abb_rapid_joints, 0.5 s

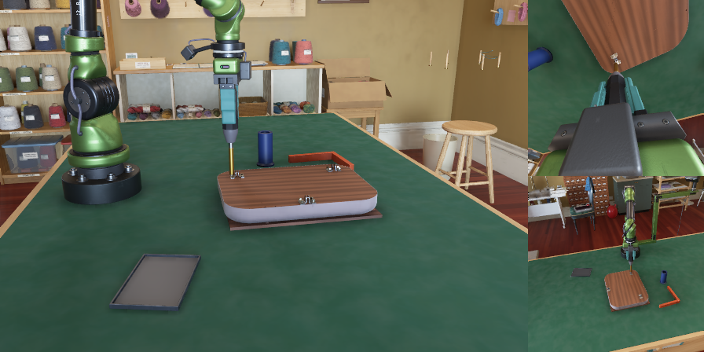R joints 26 -2 13 122 -19 70 -19, 290 -69 175, 0 0 -100, -25 -97 0, 32. Camera 200 -1078 375, 15 94 -32, 99 -16 -1
MoveAbsJ [26.1,-1.9,12.7,122.5,-19.0,69.9,-18.7], vmax, fine, tool0;
g_MoveTo 32.0;

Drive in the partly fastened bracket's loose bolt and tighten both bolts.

MoveAbsJ [26.0,-1.6,12.7,123.1,-18.7,68.6,-18.0], vmax, fine, tool0;
g_MoveTo 1.0;
